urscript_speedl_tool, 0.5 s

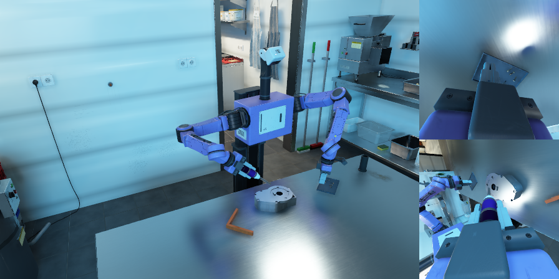R 152 722 1141, 74 64 19, -55 74 -38, 35. L 572 909 1314, -8 100 3, 30 -1 95, 2. Base. Camera 964, -2 43 90, 100 5 0

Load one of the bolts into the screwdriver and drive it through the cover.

speedl(in_tool([0.000, 0.000, 0.000, 0.00, 0.00, 0.00]), a=5) # right
rq_move(187) # right
speedl(in_tool([0.028, -0.021, -0.014, -0.08, -0.42, -1.40]), a=5) # left
rq_move(255) # left
set_base([0.000, 0.000, 0.000])
